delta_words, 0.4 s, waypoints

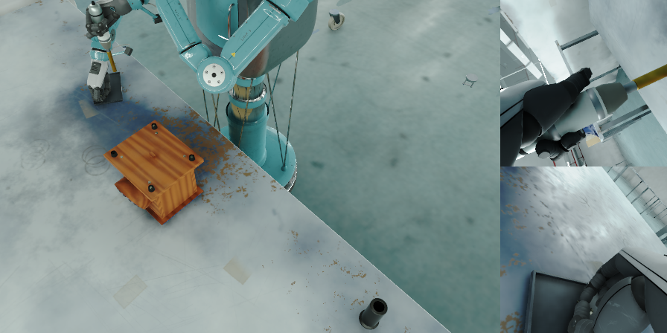R -499 1045 1062, -1 100 -4, -33 -4 -94, 0, tips 18 40 104, 19 54 106, 7 44 68. L -390 663 874, -29 37 -88, 95 3 -30, 0, tips 66 -95 79, 21 -30 74, 5 -30 60. Base. Camera 1042, 1 80 59, 100 -1 0

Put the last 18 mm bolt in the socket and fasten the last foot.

R up 1 away 1 ccw 1t500502499i500499500m500500500 L up 1 cw 1t498499500i500499494m501495496 B500501500
